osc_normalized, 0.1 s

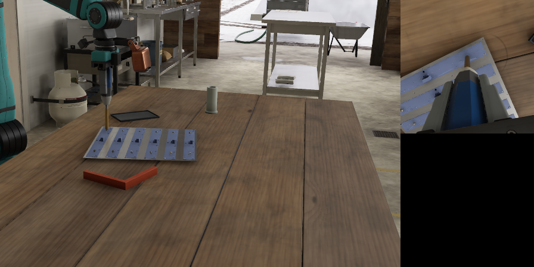R 485 -283 145, 0 0 -100, 25 97 0, 31. Base. Camera 712 -1942 502, 4 96 -29, 100 -3 3

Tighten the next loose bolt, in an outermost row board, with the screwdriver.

[0.014, -0.009, 0.026, 0.000, 0.000, 0.000, 1.00, 0.000, 0.000, 0.000]
